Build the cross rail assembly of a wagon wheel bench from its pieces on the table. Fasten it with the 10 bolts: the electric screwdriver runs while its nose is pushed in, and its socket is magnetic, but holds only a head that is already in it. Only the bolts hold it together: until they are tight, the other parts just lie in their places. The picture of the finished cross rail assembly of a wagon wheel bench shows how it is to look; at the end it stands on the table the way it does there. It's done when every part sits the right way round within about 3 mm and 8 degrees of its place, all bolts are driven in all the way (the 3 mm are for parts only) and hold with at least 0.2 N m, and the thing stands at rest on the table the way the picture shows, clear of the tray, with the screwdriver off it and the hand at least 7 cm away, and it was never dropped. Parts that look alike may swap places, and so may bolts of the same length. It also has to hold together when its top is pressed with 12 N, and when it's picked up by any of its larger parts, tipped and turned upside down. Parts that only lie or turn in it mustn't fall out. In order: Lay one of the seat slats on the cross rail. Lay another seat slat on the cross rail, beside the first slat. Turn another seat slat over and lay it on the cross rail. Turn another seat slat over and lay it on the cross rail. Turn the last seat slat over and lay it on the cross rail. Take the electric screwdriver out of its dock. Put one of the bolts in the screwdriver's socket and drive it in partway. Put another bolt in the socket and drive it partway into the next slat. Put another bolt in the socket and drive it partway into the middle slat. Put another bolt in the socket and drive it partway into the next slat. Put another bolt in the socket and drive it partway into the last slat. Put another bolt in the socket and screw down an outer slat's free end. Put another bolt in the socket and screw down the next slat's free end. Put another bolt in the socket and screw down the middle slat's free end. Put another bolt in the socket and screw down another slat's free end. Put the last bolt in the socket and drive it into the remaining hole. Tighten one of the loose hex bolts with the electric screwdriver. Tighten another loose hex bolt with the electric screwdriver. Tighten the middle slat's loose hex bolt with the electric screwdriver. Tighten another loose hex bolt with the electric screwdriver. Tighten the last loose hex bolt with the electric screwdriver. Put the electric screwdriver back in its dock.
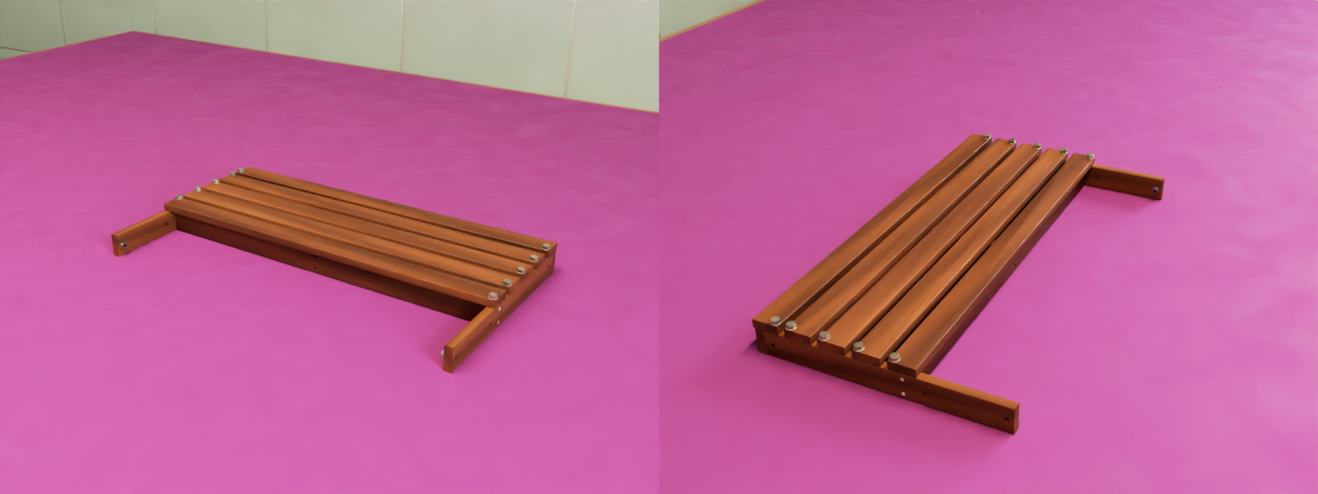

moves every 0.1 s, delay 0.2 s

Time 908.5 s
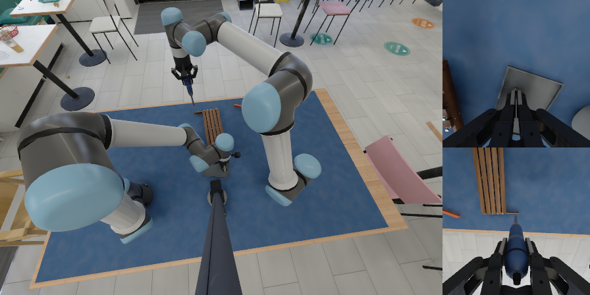C565 R453644417500600500402500482030 L498707320495600499525500403001

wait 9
L499497500
L499491500
L496483504499501499500
L491478508497503498500
L482481516494506495500
L474488525492508493500
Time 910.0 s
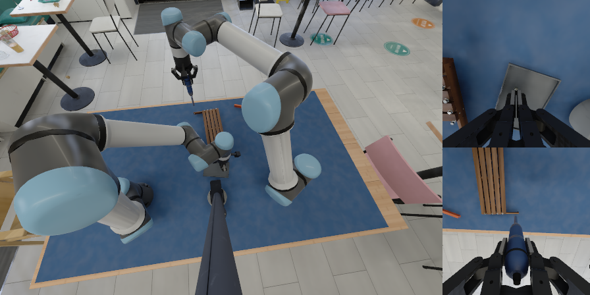C565 R453645417500600500402500482030 L497702321497600498524499403001

L468494531491509491500
L464498533490511490500
L464500533491511490500
L464500534491511489500
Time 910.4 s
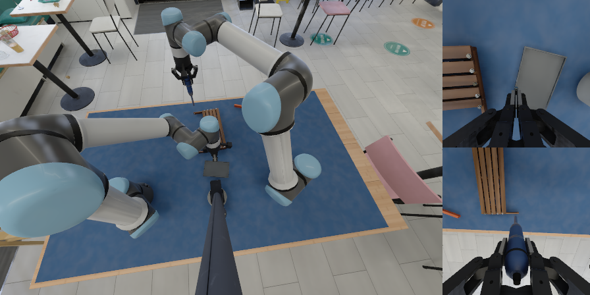C565 R453644417500600500402500482030 L485697332508599486510485402001

L465499534491510489500
L466499535492510489500
L467499535492510488500
L469500534492510488500
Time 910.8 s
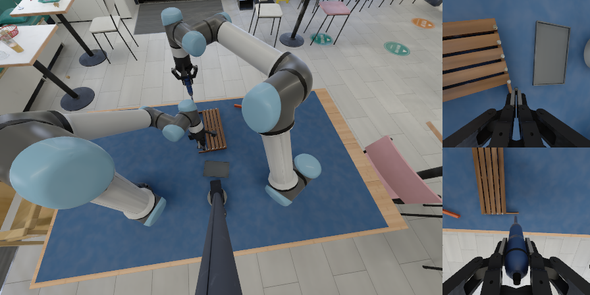C565 R453644417500600500402500482030 L469697347521593470491472404001

L470500535493510488500
L470500537493510487500
L470499539494509486500
L471499540494509485500
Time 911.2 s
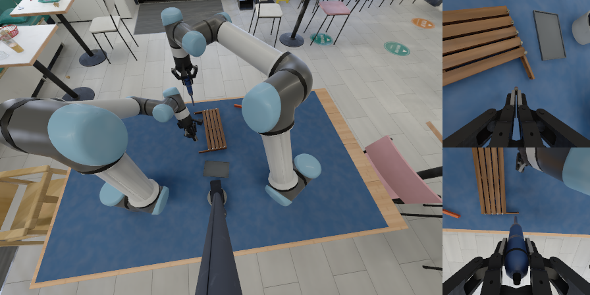C565 R453644417500600500402500482030 L456697362533584457471465411001

L473498542494508485500
L475498542494508485500
L476499544494508485500
L478499545494507484500
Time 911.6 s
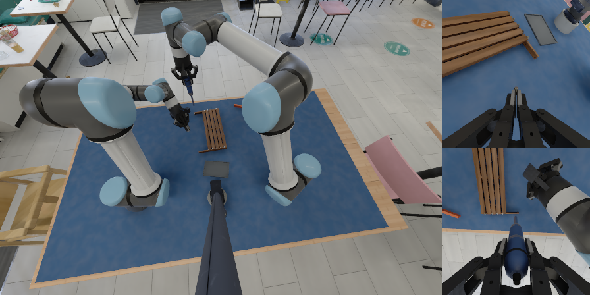C565 R453644417500600500402500482030 L443696380544571445453467418001

L482499544494507484500
L485500544495506483500
L491500541495505483500
L496500540495505483500
